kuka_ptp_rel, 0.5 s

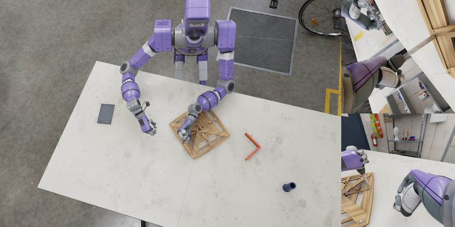R joints 58 50 -20 94 73 -58 25, 581 -242 84, 0 57 -82, 100 0 0, 0, tips 18 36 107, 18 58 108, 7 43 74, -10 40 66. L joints 71 8 -51 86 -23 -35 -34, 695 -46 153, 96 26 -6, -26 97 4, 0, tips 35 -64 102, 20 -39 67, 5 -38 66, -10 -35 60. Torso joints 356. Base. Camera 1170 -88 1689, -40 -4 -92, -1 100 -3

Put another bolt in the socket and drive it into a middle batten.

L: SET_middle({middle_x 1.2, middle_y 0.9, middle_z -0.8})
